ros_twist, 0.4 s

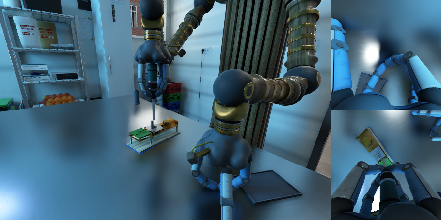R 638 30 226, 2 3 -100, 94 33 3, 24, tips 0 -20 177, 21 2 178, -2 24 178, -22 0 177. L 626 340 5, 0 0 -100, 67 -74 -1, 0, tips 0 10 163, 139 0 163, 0 -10 163, -140 0 162. Base. Camera 945 519 345, -57 -76 -32, -80 60 1

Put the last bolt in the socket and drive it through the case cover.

right_twist: {linear: {x: -0.001, y: 0.000, z: 0.001}, angular: {x: 0.00, y: 0.00, z: 0.00}}
right_gripper: {position: 0.009}
right_thumb: {thumb_x: 0.000, thumb_y: -0.002, thumb_z: 0.000}
right_index: {index_x: 0.000, index_y: 0.000, index_z: 0.000}
right_middle: {middle_x: 0.000, middle_y: 0.000, middle_z: 0.000}
right_ring: {ring_x: 0.000, ring_y: 0.000, ring_z: 0.000}
left_twist: {linear: {x: 0.001, y: 0.001, z: -0.007}, angular: {x: 0.00, y: 0.00, z: 0.00}}
left_gripper: {position: 0.000}
left_thumb: {thumb_x: 0.000, thumb_y: 0.000, thumb_z: 0.000}
left_index: {index_x: -0.002, index_y: 0.000, index_z: 0.002}
left_middle: {middle_x: 0.000, middle_y: 0.000, middle_z: 0.000}
left_ring: {ring_x: 0.000, ring_y: 0.000, ring_z: 0.000}
cmd_vel: {linear: {x: 0.000, y: 0.000}, angular: {z: 0.000}}
